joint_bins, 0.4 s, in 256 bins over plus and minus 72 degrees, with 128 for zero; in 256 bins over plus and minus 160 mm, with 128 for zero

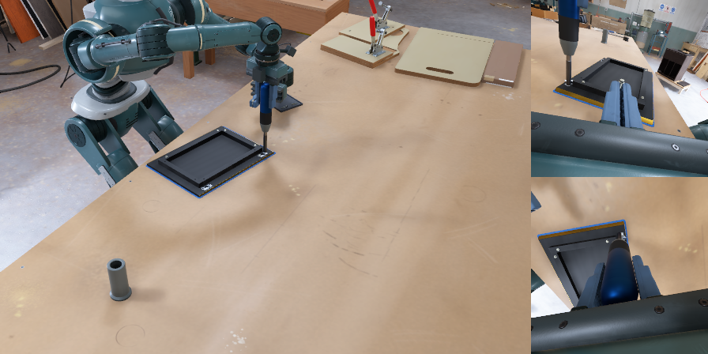R joints 113 13 -107 71 -66 87 -26, 526 -51 181, 0 -1 -100, 99 -17 0, 35. L joints 31 48 -46 102 -38 52 -88, 419 71 91, 1 -100 -3, -100 -1 0, 2. Torso joints 269. Base. Camera 1247 -1395 991, -39 72 -58, 88 48 2

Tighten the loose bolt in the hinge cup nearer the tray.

127 128 128 128 127 127 128 0 128 128 128 128 128 128 128 11 128 128 128 128
